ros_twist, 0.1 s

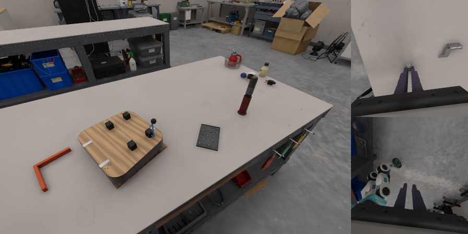R 111 -660 213, -36 34 -87, -68 -73 0, 18. L 98 681 16, 11 -14 -98, 78 63 0, 11. Base. Camera 154 3 559, 76 2 -66, 3 -100 0

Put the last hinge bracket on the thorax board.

right_twist: {linear: {x: 0.000, y: 0.000, z: 0.000}, angular: {x: 0.00, y: 0.00, z: 0.00}}
right_gripper: {position: 0.018}
left_twist: {linear: {x: 0.000, y: 0.000, z: 0.050}, angular: {x: 0.00, y: 0.00, z: 0.00}}
left_gripper: {position: 0.000}
cmd_vel: {linear: {x: 0.000, y: 0.000}, angular: {z: 0.00}}
